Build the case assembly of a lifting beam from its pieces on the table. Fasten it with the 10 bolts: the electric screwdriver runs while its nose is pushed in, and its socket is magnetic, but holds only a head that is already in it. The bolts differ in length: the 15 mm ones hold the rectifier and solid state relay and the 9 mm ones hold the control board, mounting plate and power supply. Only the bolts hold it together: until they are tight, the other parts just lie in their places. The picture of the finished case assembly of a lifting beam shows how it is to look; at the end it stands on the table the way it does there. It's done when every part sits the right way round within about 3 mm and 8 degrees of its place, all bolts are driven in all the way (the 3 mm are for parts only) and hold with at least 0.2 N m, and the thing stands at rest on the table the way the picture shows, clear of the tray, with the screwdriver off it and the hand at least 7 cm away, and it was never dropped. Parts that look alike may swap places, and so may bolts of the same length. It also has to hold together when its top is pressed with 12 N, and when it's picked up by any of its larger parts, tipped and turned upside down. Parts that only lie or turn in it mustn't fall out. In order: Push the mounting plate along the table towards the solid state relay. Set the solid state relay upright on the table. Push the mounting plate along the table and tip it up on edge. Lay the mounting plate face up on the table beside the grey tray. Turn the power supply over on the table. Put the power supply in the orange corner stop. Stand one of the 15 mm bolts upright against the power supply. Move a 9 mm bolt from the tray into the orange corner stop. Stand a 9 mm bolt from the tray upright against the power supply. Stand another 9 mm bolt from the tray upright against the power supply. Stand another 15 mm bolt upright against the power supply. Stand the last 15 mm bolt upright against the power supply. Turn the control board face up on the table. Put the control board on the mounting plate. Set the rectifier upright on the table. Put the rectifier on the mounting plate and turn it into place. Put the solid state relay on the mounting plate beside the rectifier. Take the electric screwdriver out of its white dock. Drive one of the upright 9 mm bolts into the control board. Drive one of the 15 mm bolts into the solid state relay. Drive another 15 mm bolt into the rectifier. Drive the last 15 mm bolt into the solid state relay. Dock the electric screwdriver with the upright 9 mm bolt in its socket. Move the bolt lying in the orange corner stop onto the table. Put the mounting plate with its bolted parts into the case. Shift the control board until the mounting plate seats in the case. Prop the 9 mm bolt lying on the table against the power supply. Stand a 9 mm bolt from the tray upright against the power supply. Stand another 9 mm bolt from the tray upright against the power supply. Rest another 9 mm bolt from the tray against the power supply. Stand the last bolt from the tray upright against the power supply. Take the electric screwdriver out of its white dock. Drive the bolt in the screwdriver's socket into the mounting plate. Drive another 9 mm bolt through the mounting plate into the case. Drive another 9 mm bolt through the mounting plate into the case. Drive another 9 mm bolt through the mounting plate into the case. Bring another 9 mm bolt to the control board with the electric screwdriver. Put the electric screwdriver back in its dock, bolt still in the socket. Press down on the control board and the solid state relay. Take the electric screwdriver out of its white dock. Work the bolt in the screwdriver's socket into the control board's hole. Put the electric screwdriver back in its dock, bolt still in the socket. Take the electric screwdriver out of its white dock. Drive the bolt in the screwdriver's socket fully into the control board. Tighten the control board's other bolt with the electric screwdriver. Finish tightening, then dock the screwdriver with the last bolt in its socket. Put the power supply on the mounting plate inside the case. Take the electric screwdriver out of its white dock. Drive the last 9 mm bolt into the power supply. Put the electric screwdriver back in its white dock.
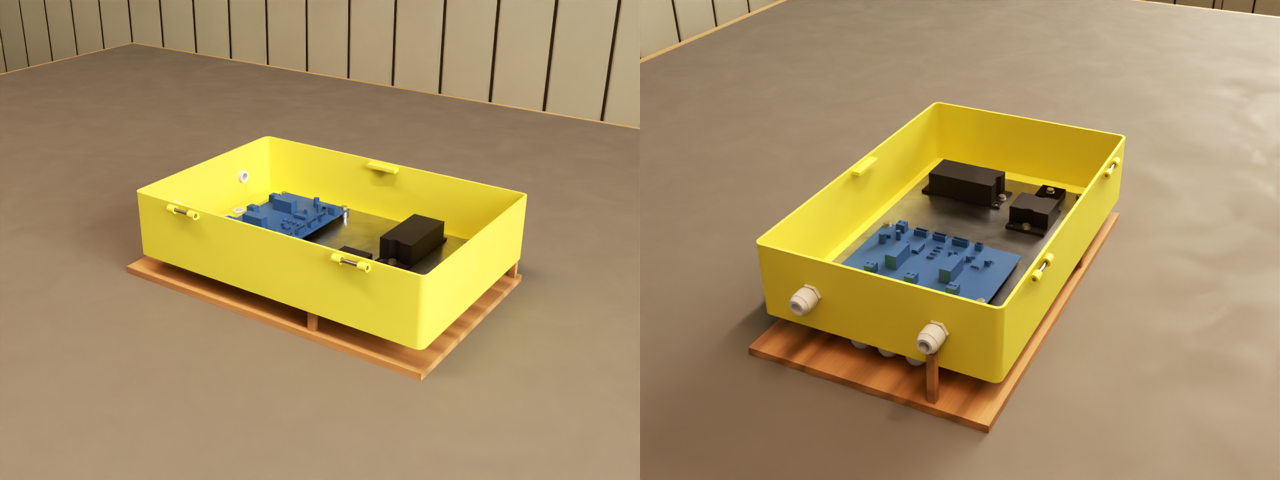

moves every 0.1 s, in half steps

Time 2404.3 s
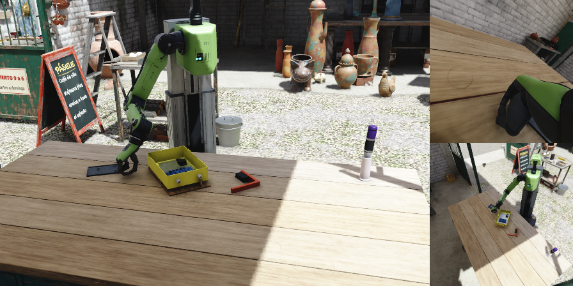C521 R402700682508599487416500446000t518541606i519554607m507544566r490542559e397649774

R491444500498508505500
R481428498499516507500
R468424498500524509500
R457426498502532508500
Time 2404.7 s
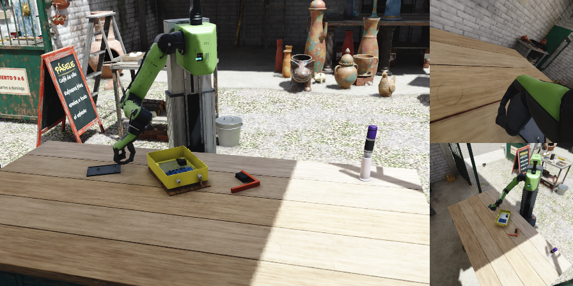C521 R398687682502599486411495455000t518541606i519554607m507544566r490542559e393645770

R453436500501538506500
R451448503500538504500
R450458506498538505500
R450468511497538504500
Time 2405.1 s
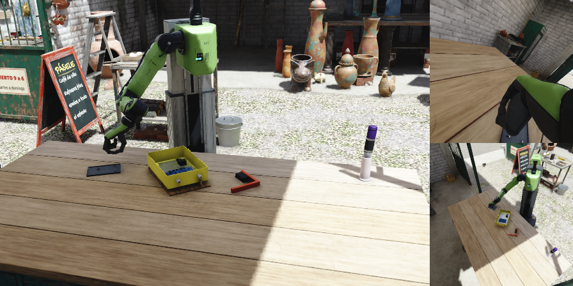C521 R388676682495599486402492480000t518541606i519554607m507544566r490542559e391640764

R453474513497538504500
R456478514495538504500
R459480515495536504500
R466486516495532504500
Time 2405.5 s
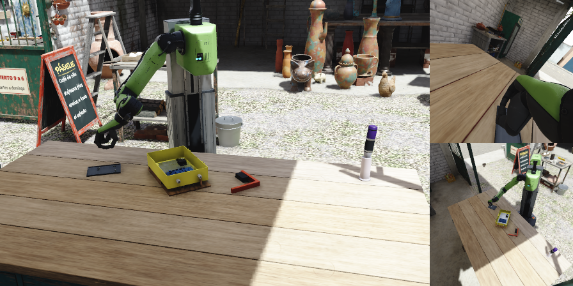C521 R378671684488598485401489507000t518541606i519554607m507544566r490542559e389636761

R474490515497526504500
R479494512497522504500
R485496510497516504500
hold
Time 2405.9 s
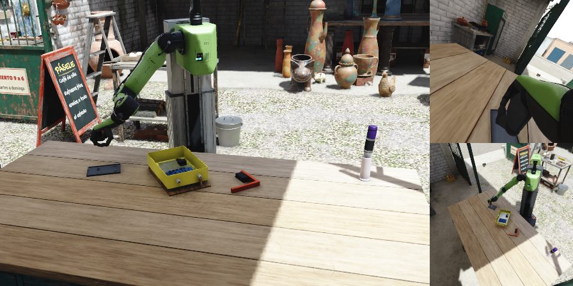C521 R374669686484598485403488523000t518541606i519554607m507544566r490542559e389635760

hold
R500500500500500500500
hold
hold
B500500502
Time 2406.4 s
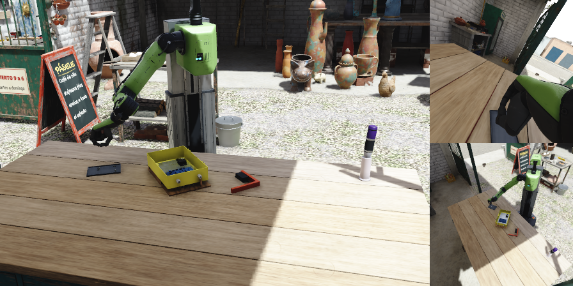C521 R373670687484597485404488524000t518541606i519554607m507544566r490542559e388635760

R505498497 B500500508
R516496492499496498500 B500500518
R529496486497492495500 B500500529
R537496485499488494500 B500500539
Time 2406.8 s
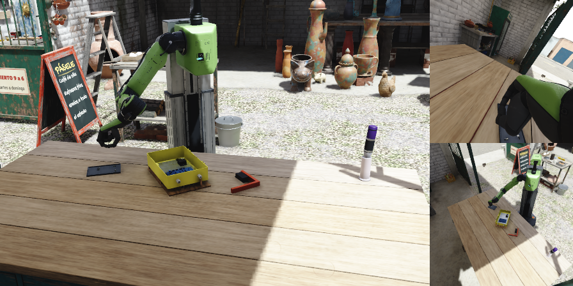C521 R386669680488598482402491515000t518541606i519554607m507544566r490542559e393635756

R541496483498488492500 B500500549
R541496485498488492500 B500500558
R540496486498490492500 B500500566
R537498489499490494500 B500500572
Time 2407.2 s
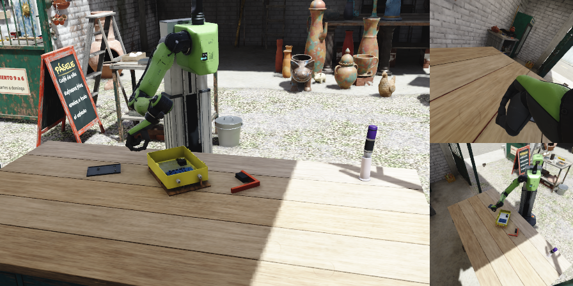C521 R422668666498598480401496490000t518541606i519554607m507544566r490542559e410637744

R532498494499490494500 B500500577
R527498496500492496500 B500500580
R523498498500494496500 B500500583
R518498500 B500500585
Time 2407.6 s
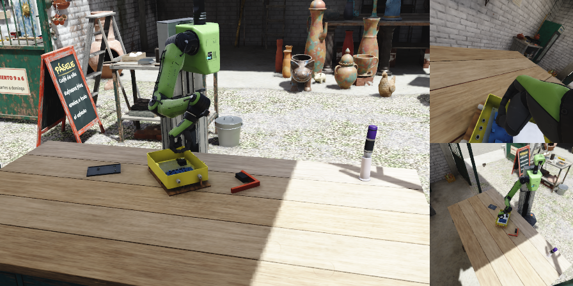C521 R468668659507598481407500462000t518541606i519554607m507544566r490542559e435638732

R513498500501498497500 B500500585
B500500583
R498500501 B500500579
R490500498498502501500 B500500575
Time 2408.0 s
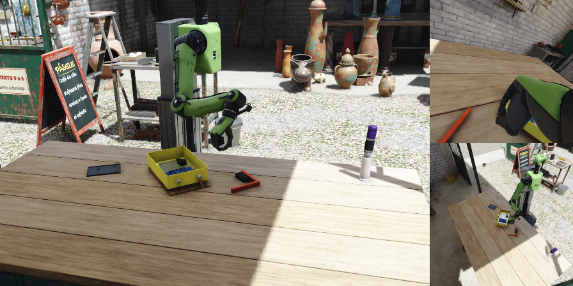C521 R510668664512598484419500441000t518541606i519554607m507544566r490542559e461638727

R483500497496504502500 B500500569
R480502494497506504500 B500500561
R474502492498508505500 B500500553
R470502488498508505500 B500500544
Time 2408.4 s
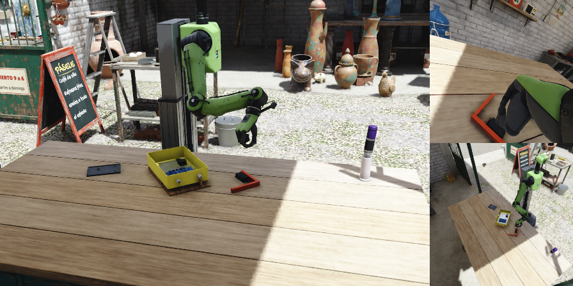C521 R534668671511598484427497432000t518541606i519554607m507544566r490542559e479638726

R466502485496510506500 B500500534
R463502482496510506500 B500500523
R460504481494512507500 B500500513
R460504481494512505500
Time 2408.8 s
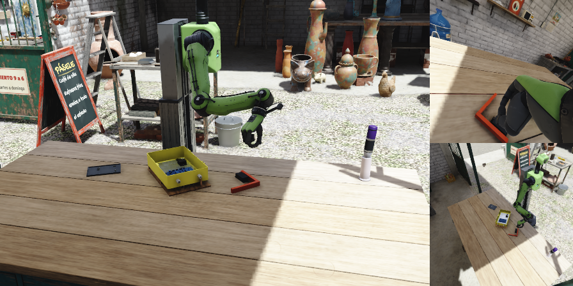C521 R536669670507598480426491433000t518541606i519554607m507544566r490542559e484636725

R464502484494510505500
R473502489495508504500
R483500492499506503500
R494500496
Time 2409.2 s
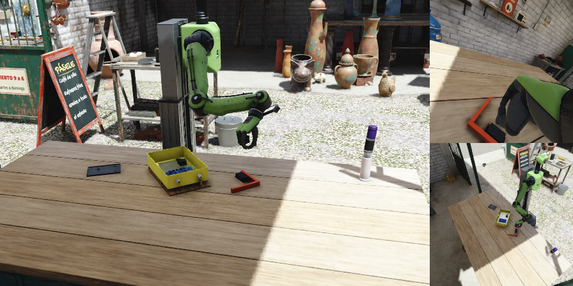C521 R531669668503597478423488437000t518541606i519554607m507544566r490542559e481635724

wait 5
R500500500500500500500
hold
hold
R498506501503502501500
R497518499508506503500
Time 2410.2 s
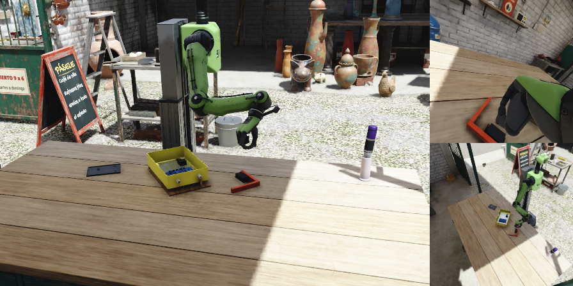C521 R530670668502598478423488438000t518541606i519554607m507544566r490542559e481635724

R497532499513512505500
R499540498518516505500
R500546500520518506500
R500546500522520505500
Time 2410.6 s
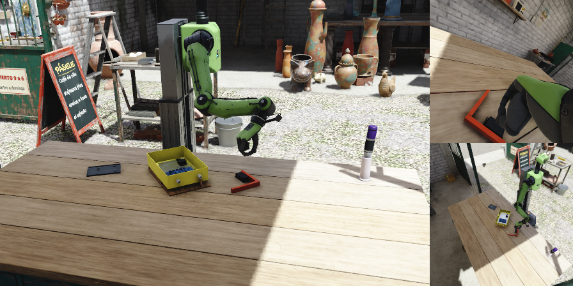C521 R530677668498599488418492444000t518541606i519554607m507544566r490542559e489636725

R500552500519516502500
R502560499510510498500
R501562502
R501554502500500496500
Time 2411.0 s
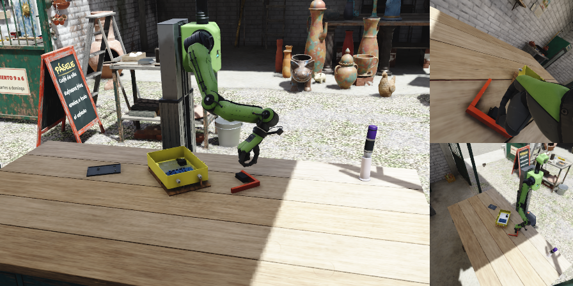C521 R530690668497600499413497452000t518541606i519554607m507544566r490542559e496636728

R500544500501498497500
R500532500501500497500
R500524500501500497500
R500520500
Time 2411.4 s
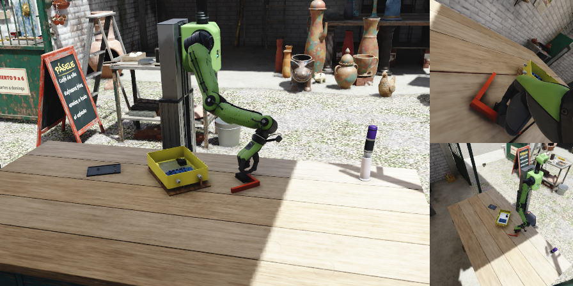C521 R530697668499600500413499451000t518541606i519554607m507544566r490542559e497637729

R500514500
R500506500
hold
hold
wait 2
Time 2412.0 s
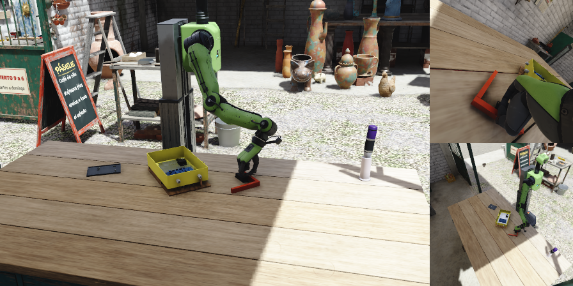C521 R530699668499600501413500451000t518541606i519554607m507544566r490542559e497637729

hold
hold
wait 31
R501496502
R501488502
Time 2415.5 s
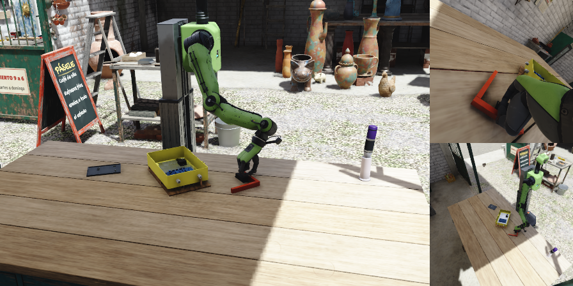C521 R530699668499600501413500451000t518541606i519554607m507544566r490542559e497637729

R500476500499500503500
R500462500497500504500
R500446500497500504500
R500430500498500505500
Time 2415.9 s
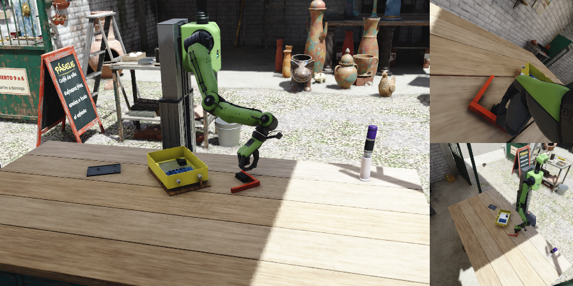C521 R530692668497600499413497451000t518541606i519554607m507544566r490542559e495637728

R499422498494496505500
R500432500485488501500
R498444501479480497500
R498454501478480495500
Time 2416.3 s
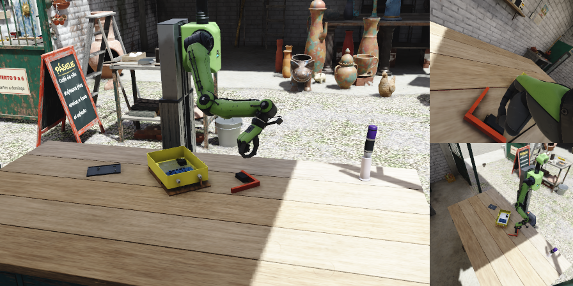C521 R530678668498599489417492445000t518541606i519554607m507544566r490542559e488636725

R498458501480484496500
R501466502485488496500
R501474502490490498500
R500486500495494498500
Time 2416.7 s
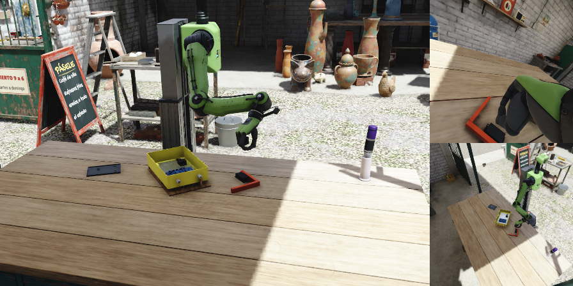C521 R530670668502598478422488438000t518541606i519554607m507544566r490542559e481635724

hold
R500500500500500500500
hold
hold
B500500498
